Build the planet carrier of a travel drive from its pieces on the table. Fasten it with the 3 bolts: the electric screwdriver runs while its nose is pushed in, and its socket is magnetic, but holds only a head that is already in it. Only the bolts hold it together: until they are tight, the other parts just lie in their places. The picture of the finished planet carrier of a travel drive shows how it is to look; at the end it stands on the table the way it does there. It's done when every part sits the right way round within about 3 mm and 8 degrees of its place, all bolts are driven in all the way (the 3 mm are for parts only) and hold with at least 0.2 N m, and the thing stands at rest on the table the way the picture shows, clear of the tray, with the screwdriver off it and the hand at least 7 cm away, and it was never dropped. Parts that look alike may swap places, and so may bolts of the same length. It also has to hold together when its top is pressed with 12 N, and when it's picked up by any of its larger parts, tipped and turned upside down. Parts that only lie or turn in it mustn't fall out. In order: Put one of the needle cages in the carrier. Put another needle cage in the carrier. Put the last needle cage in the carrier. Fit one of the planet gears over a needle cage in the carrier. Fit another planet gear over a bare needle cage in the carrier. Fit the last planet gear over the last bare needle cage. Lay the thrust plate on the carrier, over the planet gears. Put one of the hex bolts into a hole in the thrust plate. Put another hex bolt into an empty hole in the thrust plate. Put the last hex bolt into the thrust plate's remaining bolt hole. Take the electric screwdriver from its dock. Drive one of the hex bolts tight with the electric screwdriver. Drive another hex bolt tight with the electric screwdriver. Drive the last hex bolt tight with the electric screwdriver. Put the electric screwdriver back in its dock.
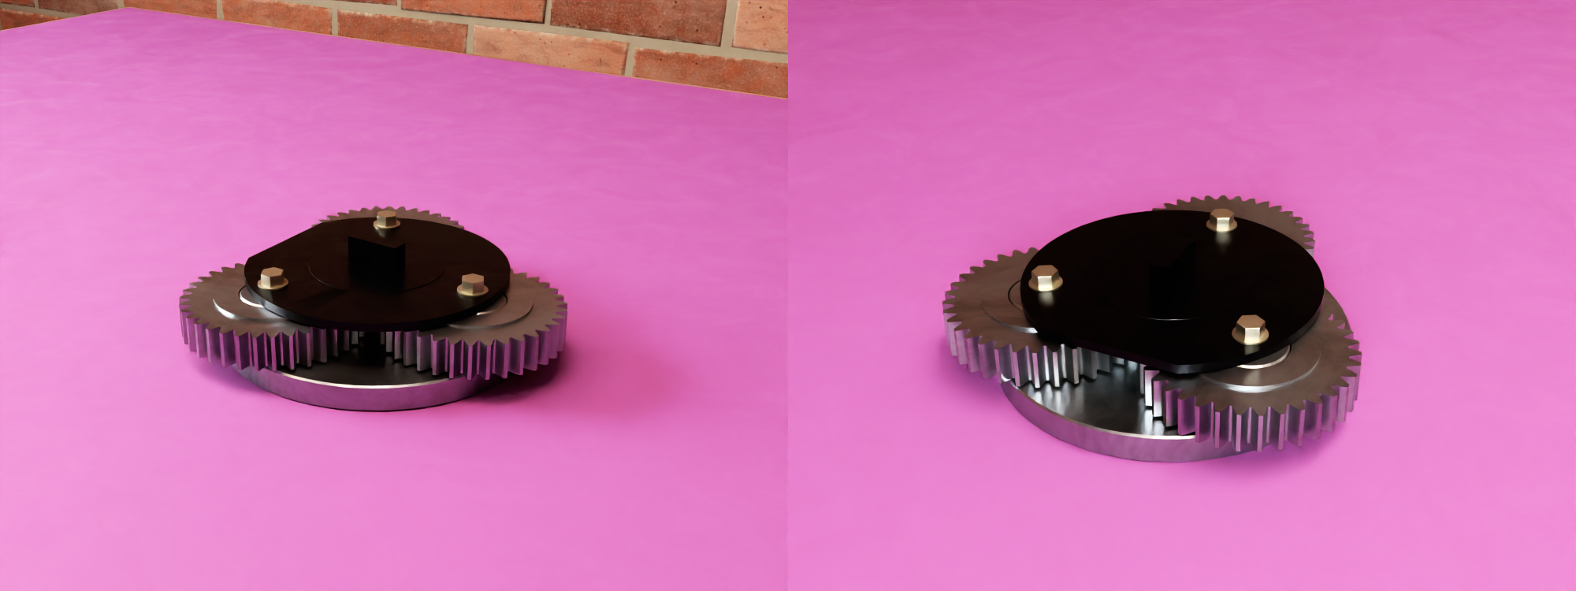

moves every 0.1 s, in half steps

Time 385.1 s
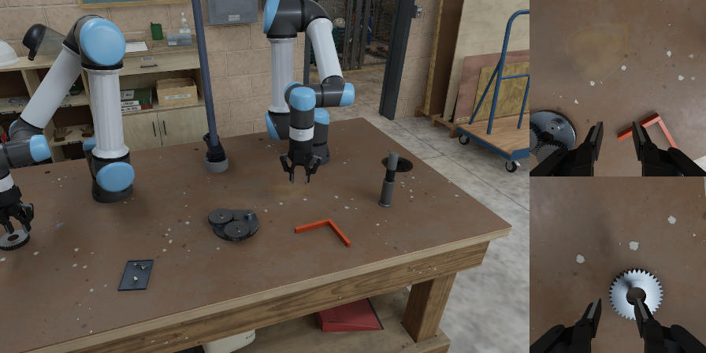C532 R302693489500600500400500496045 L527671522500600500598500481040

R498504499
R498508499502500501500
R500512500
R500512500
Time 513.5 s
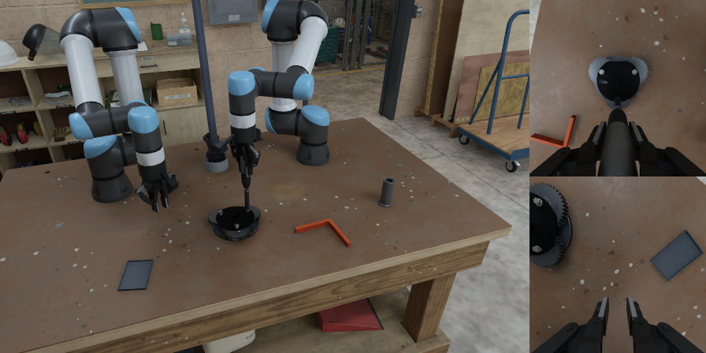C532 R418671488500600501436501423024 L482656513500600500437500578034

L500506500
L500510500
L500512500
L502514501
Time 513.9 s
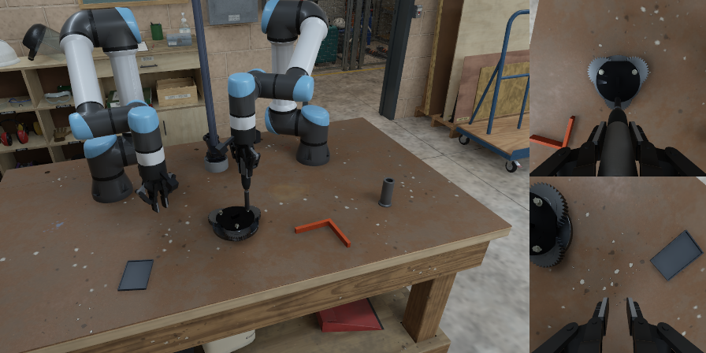C532 R418671488500600501436501423024 L482657512500600500437500578034

L502512501
hold
L502510501
L502512501
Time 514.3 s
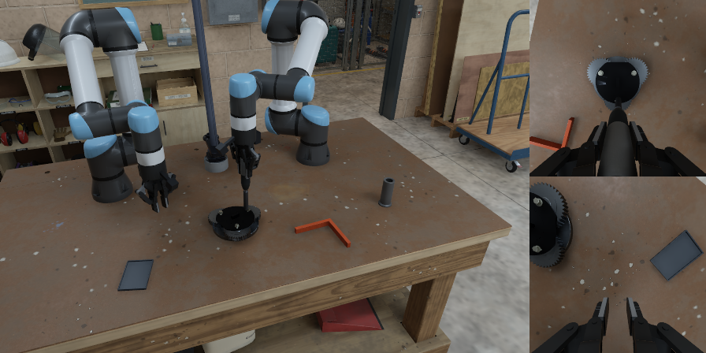C532 R418671488500600501436501423024 L482657513499600500437499577034

L504514502
hold
hold
L497510501
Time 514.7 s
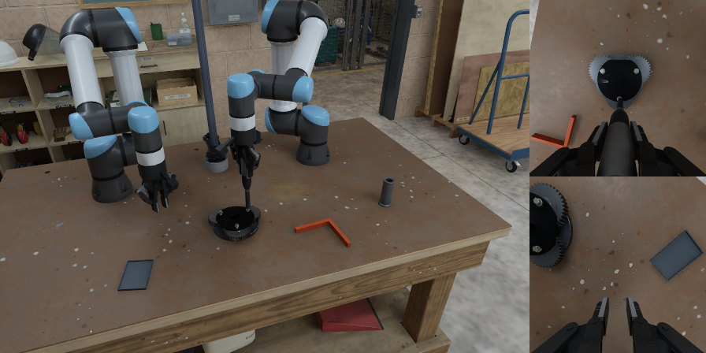C532 R418671488500600501436501423024 L483657512502600500437502577034

L497512503
hold
L498514504
hold
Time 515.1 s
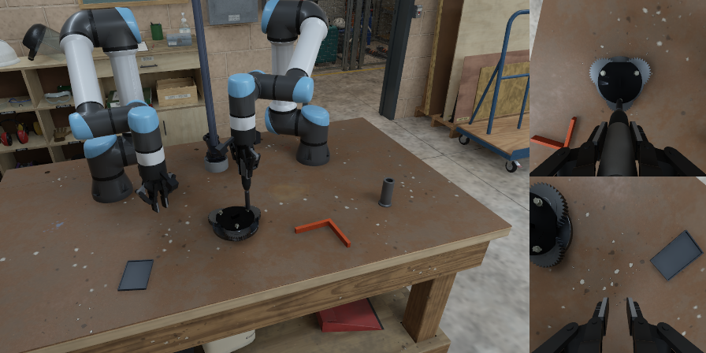C532 R418671488500600501436501423024 L482658512500600498437501577034

hold
hold
L500508504
L500512504
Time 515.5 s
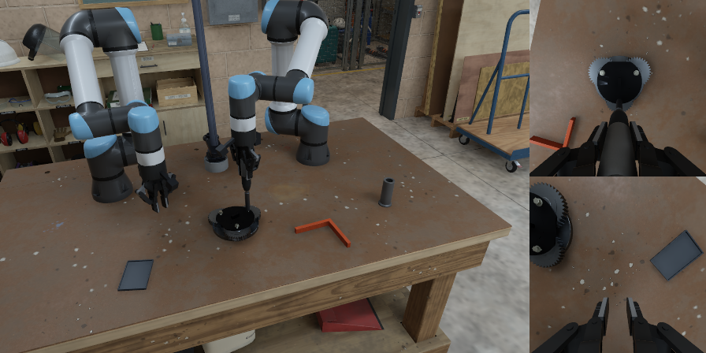C532 R418671488500600501436501423024 L482659512500600498437501577034

hold
L501512503
hold
L501512503
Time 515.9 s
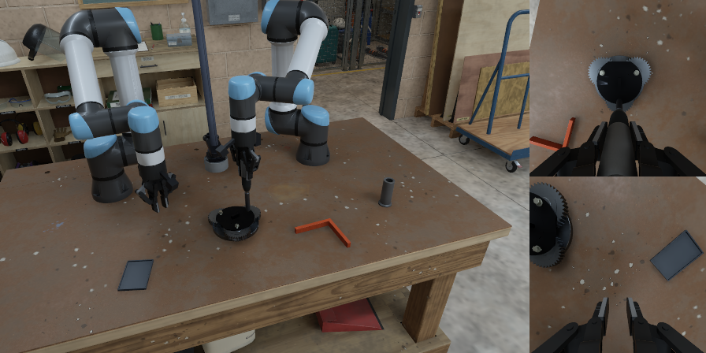C532 R418671488500600501436501423024 L482659512500600498437501577034

hold
L500512504
hold
hold
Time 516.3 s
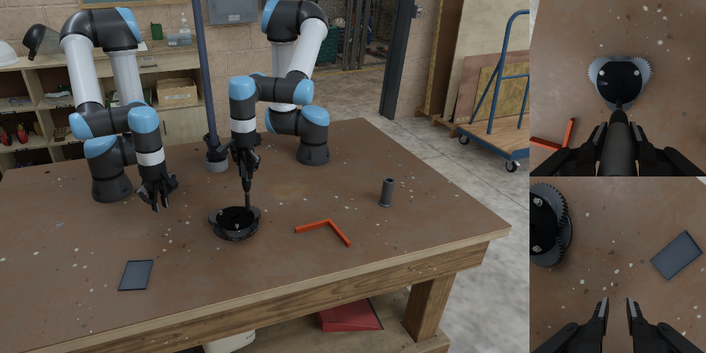C532 R418671488500600501436501423024 L482660512500600498437502577034

L501512503
L501512503
L501514503
hold
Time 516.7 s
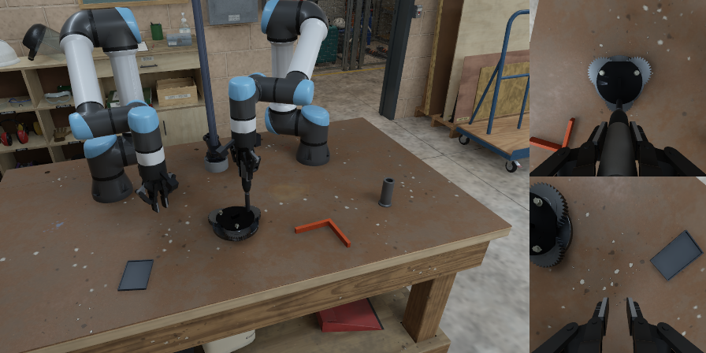C532 R418671488500600501436501423024 L482660512500600499437501577034

hold
hold
hold
hold
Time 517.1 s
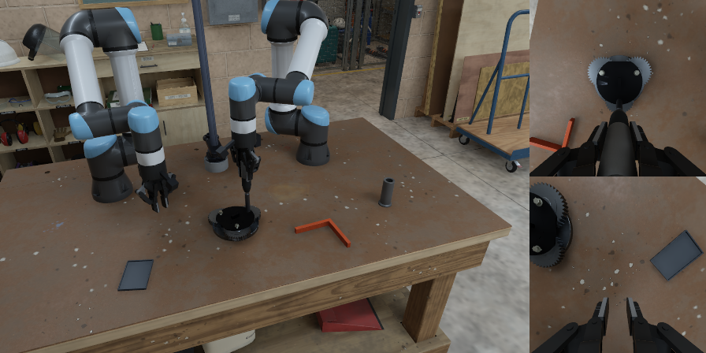C532 R418671488500600501436501423024 L482660512500600499437501577034

hold
hold
hold
L498510504
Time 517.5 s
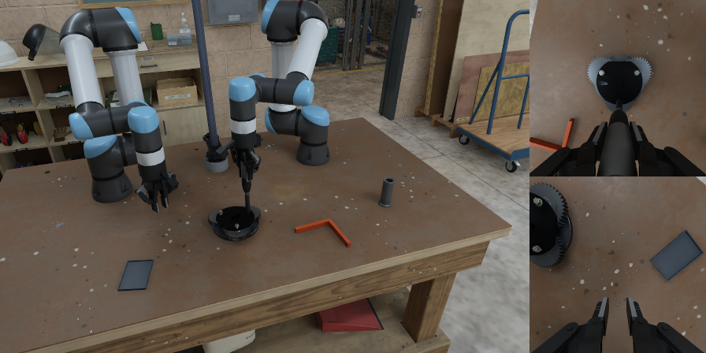C532 R418671488500600501436501423024 L482660512500600499437501577034

L498512504
hold
L501512503
L501514503
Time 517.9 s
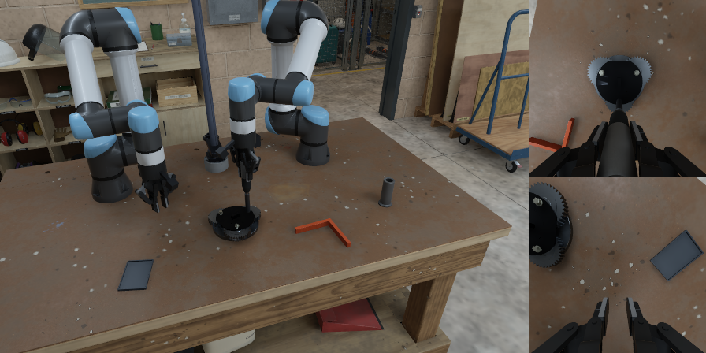C532 R418671488500600501436501423024 L482660512500600499437501577034

hold
hold
L500512504
hold
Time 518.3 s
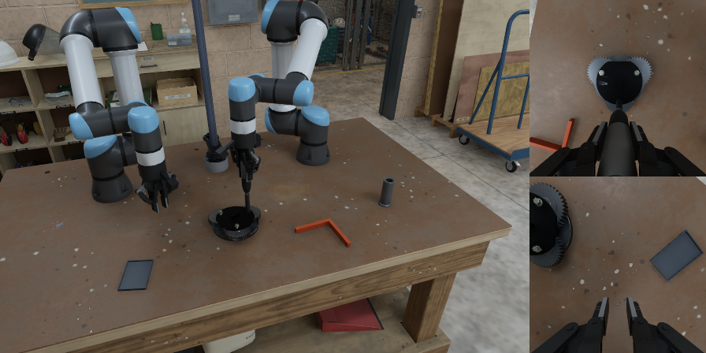C532 R418671488500600501436501423024 L482660512500600498437501577034

hold
L501514503
hold
hold
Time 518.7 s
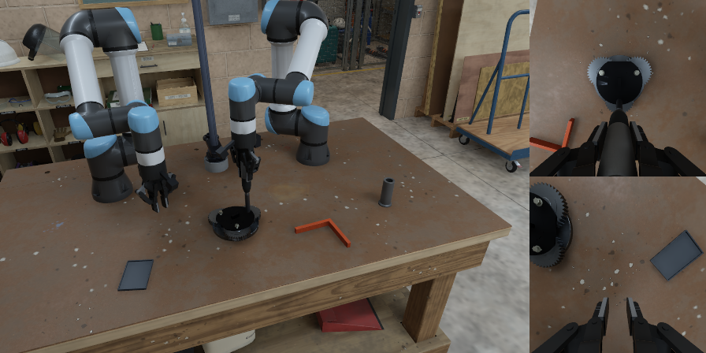C532 R418671488500600501436501423024 L482660512500600499437501577034

hold
hold
L500512504
hold
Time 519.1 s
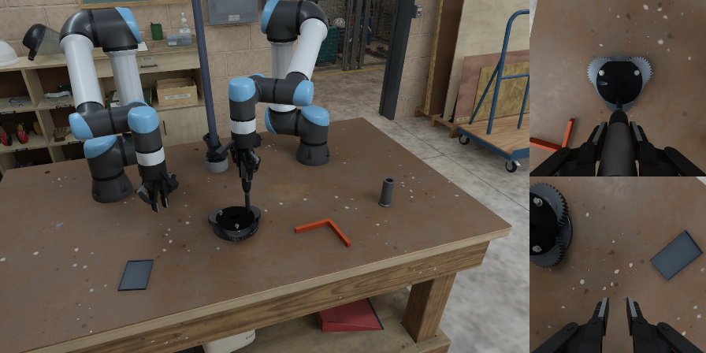C532 R418671488500600501436501423024 L482660512500600498437501577034

hold
hold
hold
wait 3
L501514503
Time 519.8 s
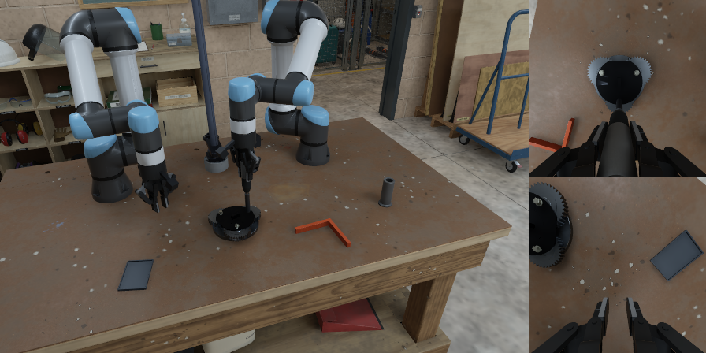C532 R418671488500600501436501423024 L482660512500600498437501577034

hold
hold
hold
hold
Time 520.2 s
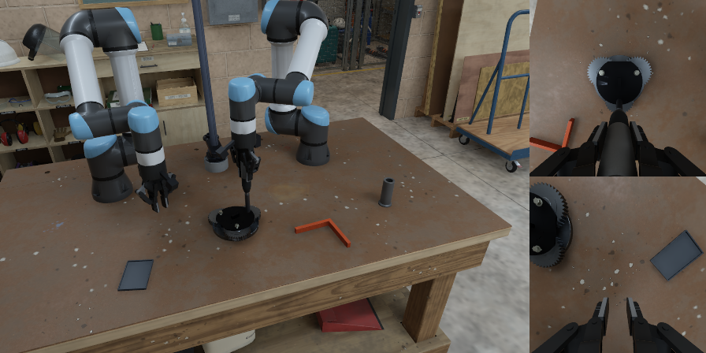C532 R418671488500600501436501423024 L482660512500600499437501577034

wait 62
L500512504
L500508504
L500502504
L501494503
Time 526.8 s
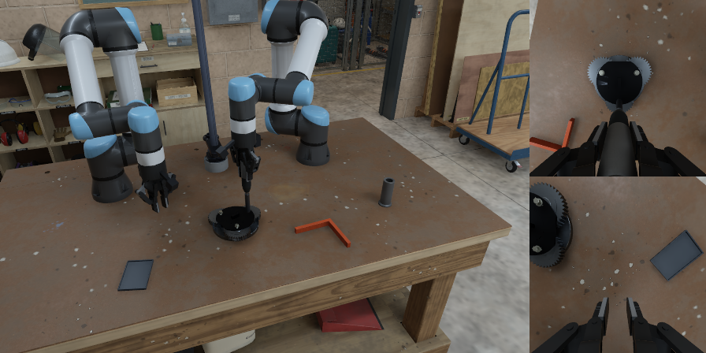C532 R418671488500600501436501423024 L482660512500600498437501577034

L501486503
L500478500
L495464487
L486458463
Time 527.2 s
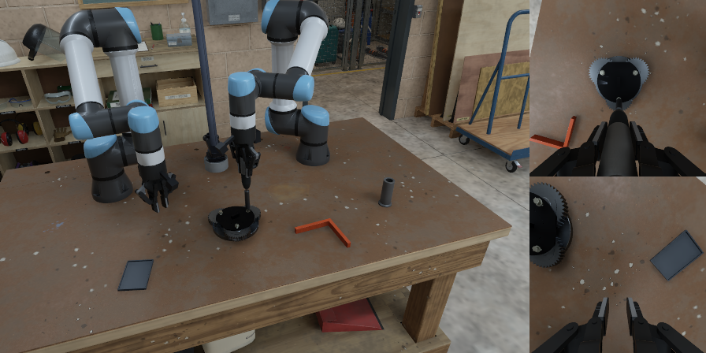C532 R418671488500600501436501423024 L482655511500600499437500578034

L478460443
L474466433
L476474434
L481482445
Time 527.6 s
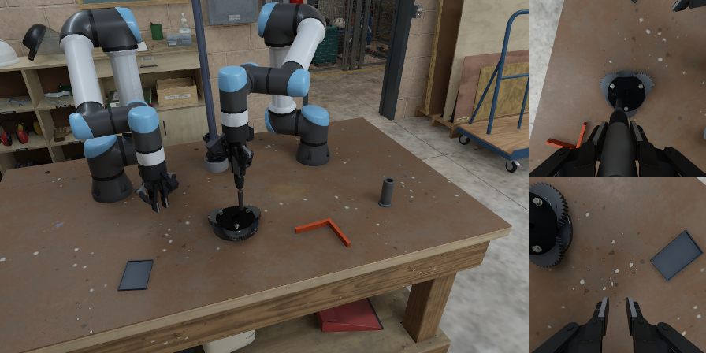C532 R418671488500600501436501423024 L477648498500600500437500578034

L485492460
L489502475
L492504488
hold
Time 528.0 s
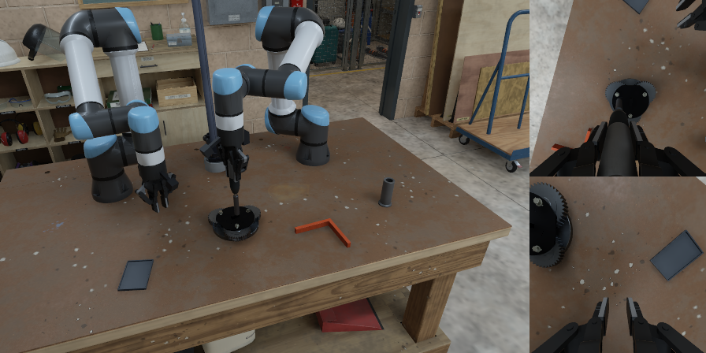C532 R418671488500600501436501423024 L474648492500600500437500578034

hold
hold
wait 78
L501500498
L500510500497500501500
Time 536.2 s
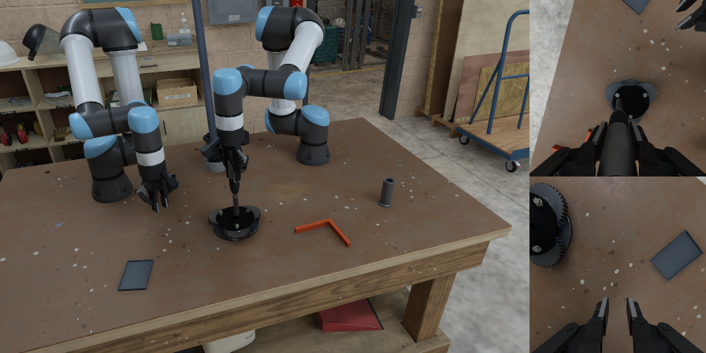C532 R418671488500600501436501423024 L474648492500600500437500577034

L502520501495500502500
L501526503493500501500
L499526502493500501500
L500522500
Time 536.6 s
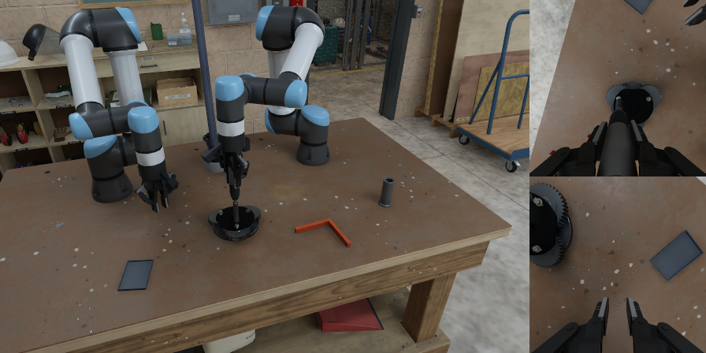C532 R418671488500600501436501423024 L474654492499600495437503577034

L500516500
hold
hold
hold
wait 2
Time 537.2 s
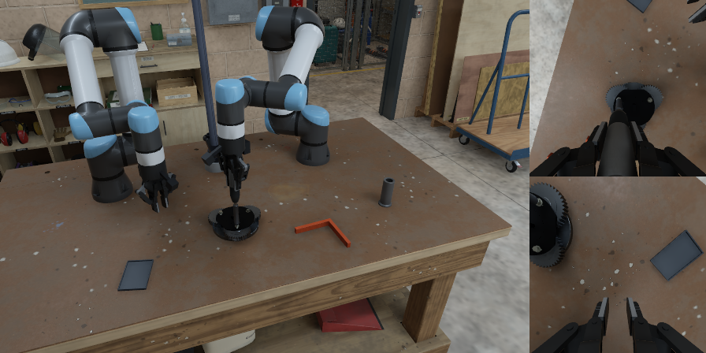C532 R418671488500600501436501423024 L474656492499600495437503577034

L500502500
L500508500
L501512498
L501512498
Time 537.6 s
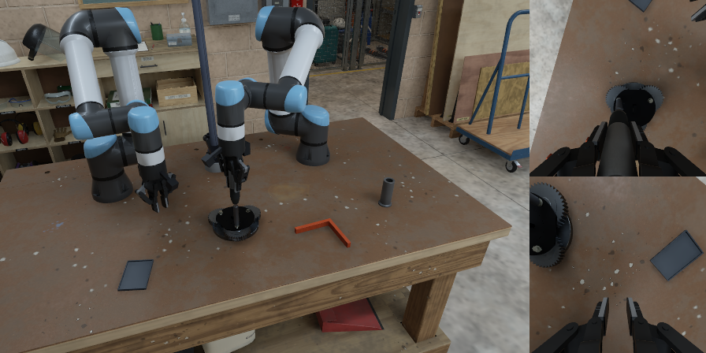C532 R418671488500600501436501423024 L474657492499600495437503577034

L500514500
L500512500
L500510500
L500506500
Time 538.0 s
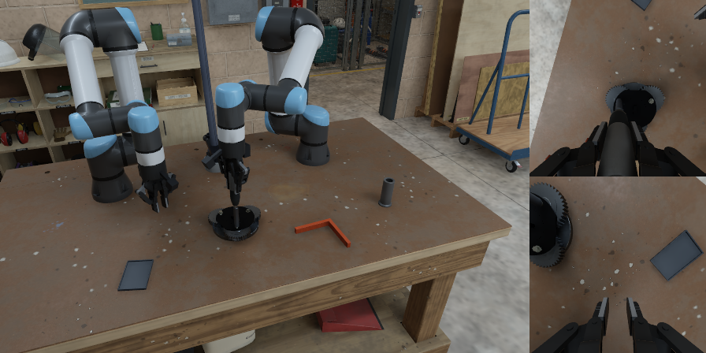C532 R418671488500600501436501423024 L474658492499600495437503577034

L500510500
L500512500
hold
L500510500
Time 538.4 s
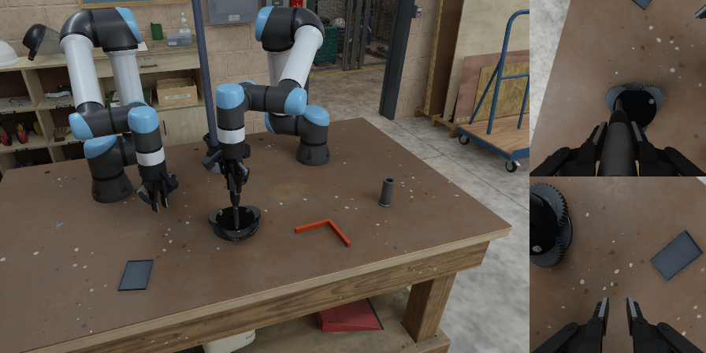C532 R418671488500600501436501423024 L474659492499600495437503577034

L500512500
hold
L500512500
hold
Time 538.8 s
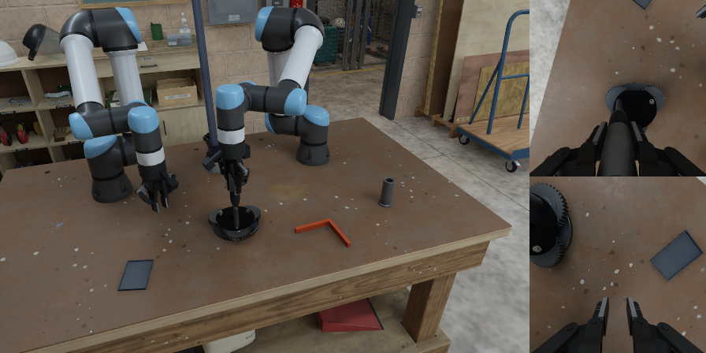C532 R418671488500600501436501423024 L474659492499600495437503577034

L500512500
L500512500
L500512500
L500512500
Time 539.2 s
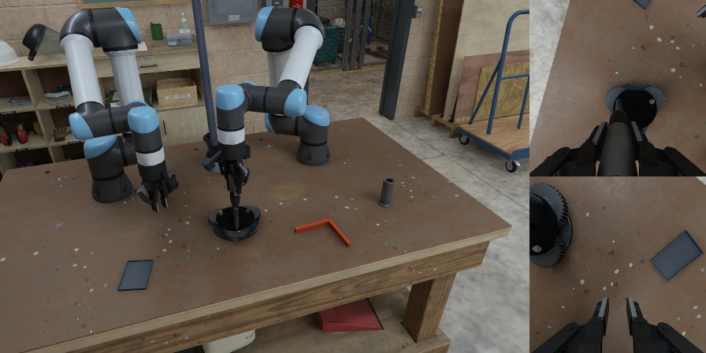C532 R418671488500600501436501423024 L474659492499600495437503577034

L500514500
hold
hold
hold
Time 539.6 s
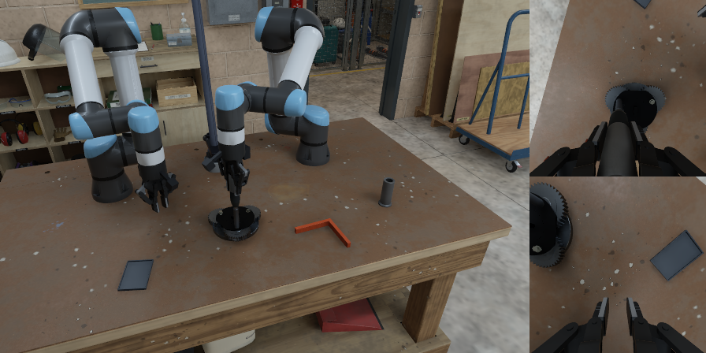C532 R418671488500600501436501423024 L474660492499600495437503577034

hold
L500512500
L500512500
L500512500
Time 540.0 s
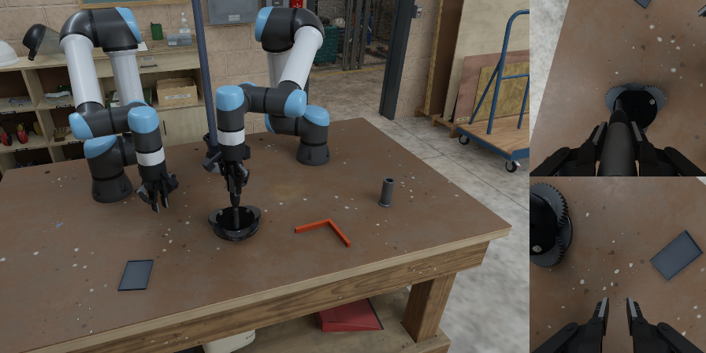C532 R418671488500600501436501423024 L474660492499600495437503577034

L500512500
L500514500
hold
hold
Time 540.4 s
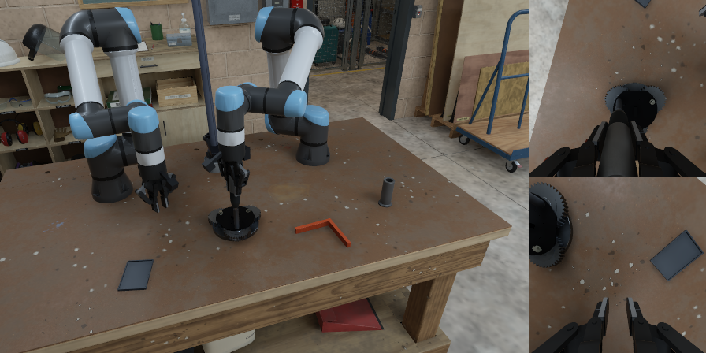C532 R418671488500600501436501423024 L474660492499600495437503577034

hold
hold
hold
hold
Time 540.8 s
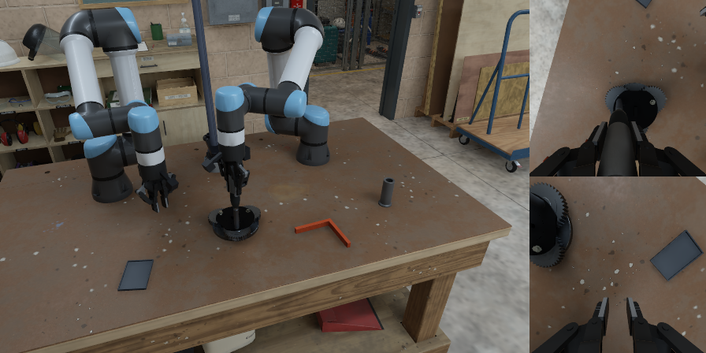C532 R418671488500600501436501423024 L474660492499600495437503577034

hold
hold
hold
hold
L500514500
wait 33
L499512502
L500508500
L499502502
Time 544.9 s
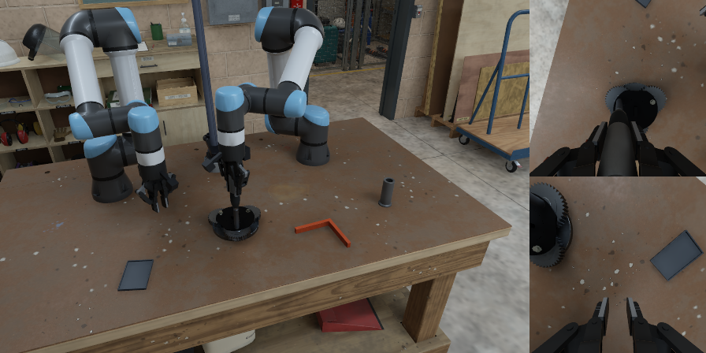C532 R418671488500600501436501423024 L474660492499600495437503577034

L499492502
L498482504
L497474503
L487460514
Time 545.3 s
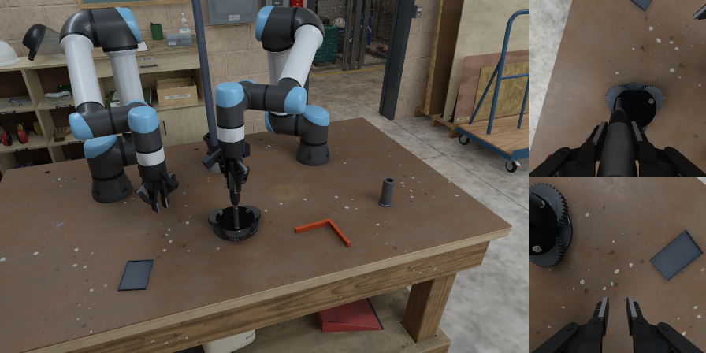C532 R418671488500600501436501423024 L474657492499600495437504577034

L475452530
L461454546
L452466555
L451478552
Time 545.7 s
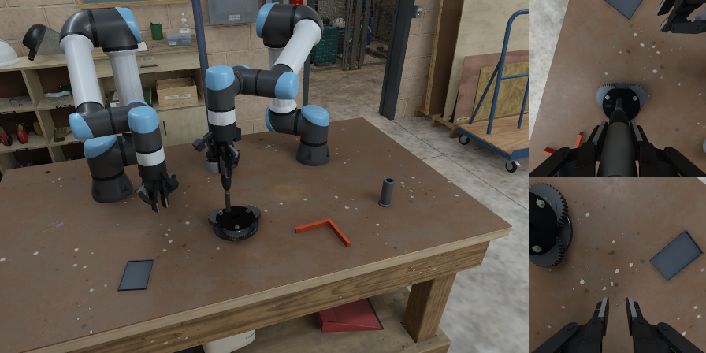C532 R418671488500600501436501423024 L466648501499600495437504577034

L458486544
L470494532
L481502522
L490504511
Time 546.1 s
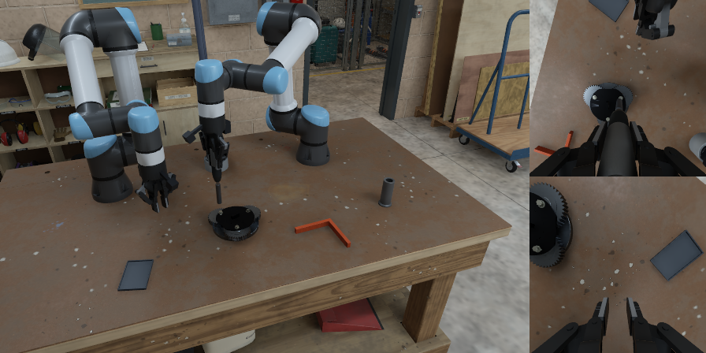C532 R418671488500600501436501423024 L459647509499600495437504577034

hold
hold
L502500501
hold
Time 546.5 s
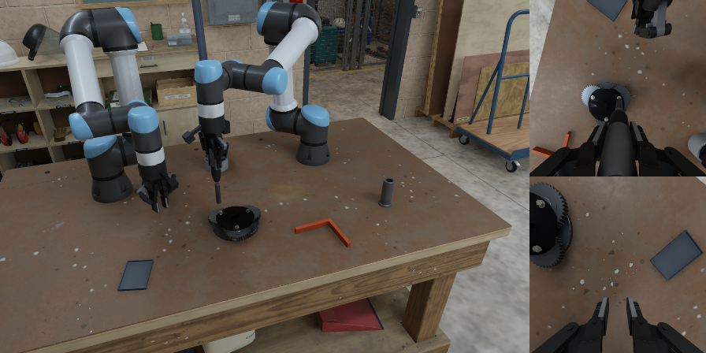C532 R418671488500600501436501423024 L459647509499600495437503577034

hold
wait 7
L500500500
L500508500
L502516501
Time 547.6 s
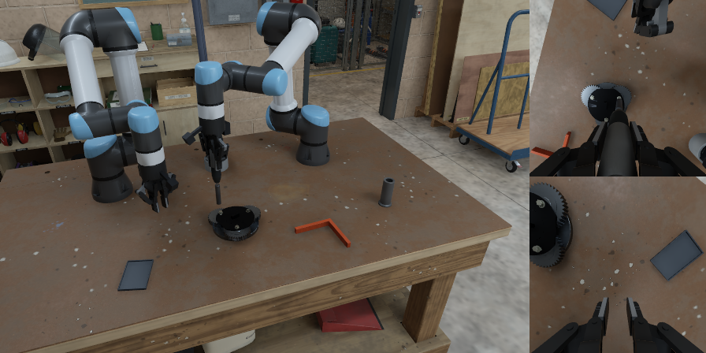C532 R418671488500600501436501423024 L459649509499600495437503577034

L504522500498500499500
L504522500497500501500
L502524501
L500520500
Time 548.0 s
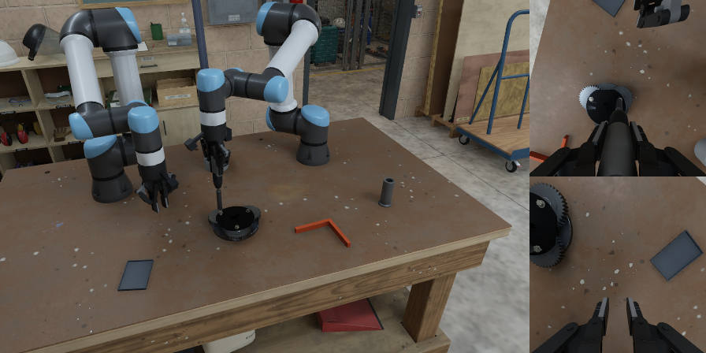C532 R418671488500600501436501423024 L460654509499600494437504577034

L500516500498500499500
L500508500
L500502500
hold
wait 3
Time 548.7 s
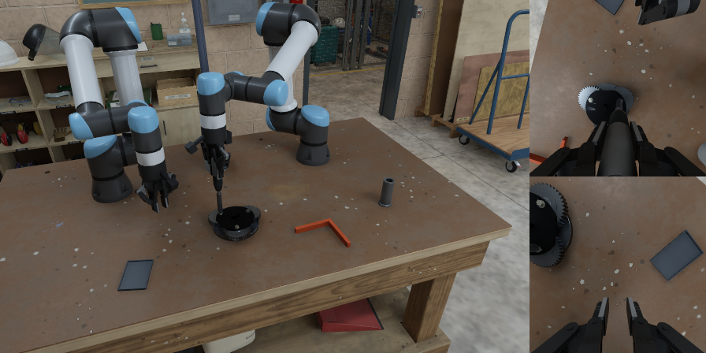C532 R418671488500600501436501423024 L460656509499600493437505577034

L500504500
L500510500
L500512500
L501514498
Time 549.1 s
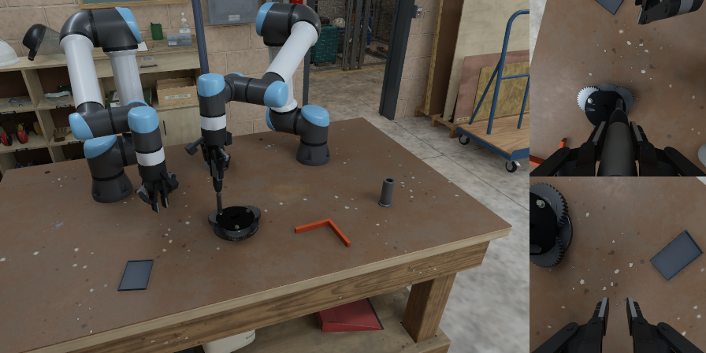C532 R418671488500600501436501423024 L460657509498600494437504577034

L502512501
L504512502
L504512502
L502512501
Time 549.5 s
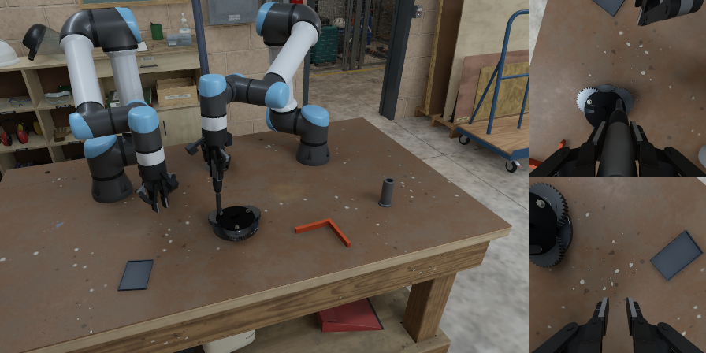C532 R418671488500600501436501423024 L459657509497600493437504577034

L502514501
hold
hold
L506510501
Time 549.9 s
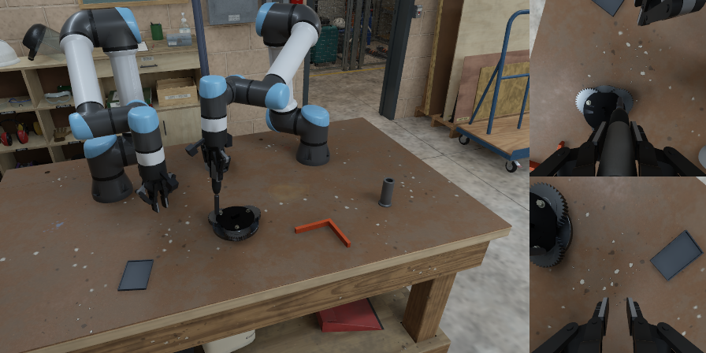C532 R418671488500600501436501423024 L459658509497600493437503577034

L504512502
L504512502
L501510503
L502512501
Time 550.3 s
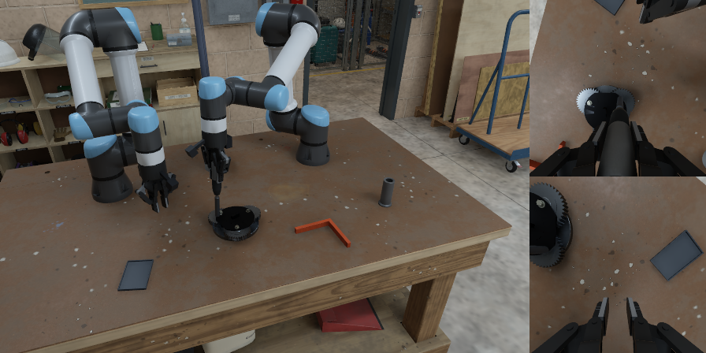C532 R418671488500600501436501423024 L459659509498600492437505577034

L504512502
L504512502
L504514502
hold
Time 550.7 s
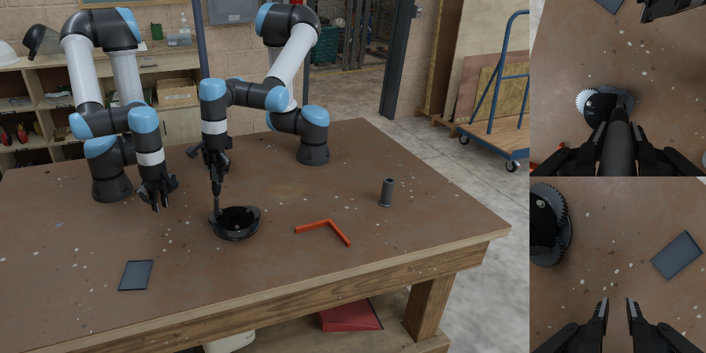C532 R418671488500600501436501423024 L460660509497600493437504577034

L503512503
L501512503
L502514501
hold
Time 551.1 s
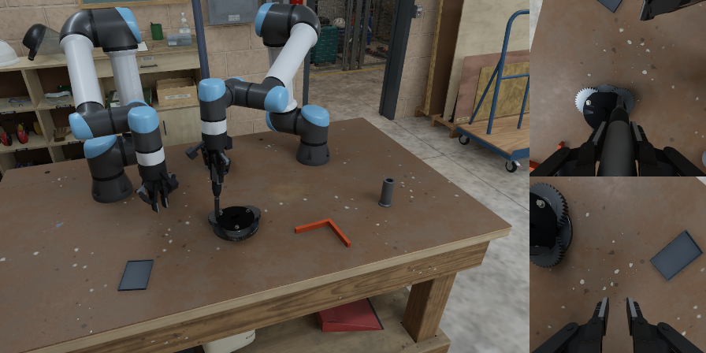C532 R418671488500600501436501423024 L460660509498600493437504577034

hold
hold
hold
hold
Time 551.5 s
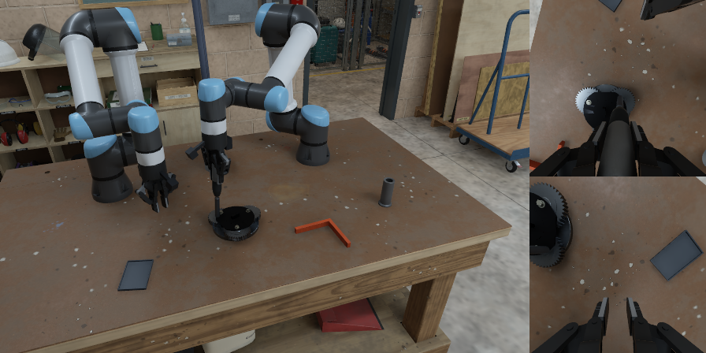C532 R418671488500600501436501423024 L460660509498600493437504577034

hold
hold
L502516501
hold
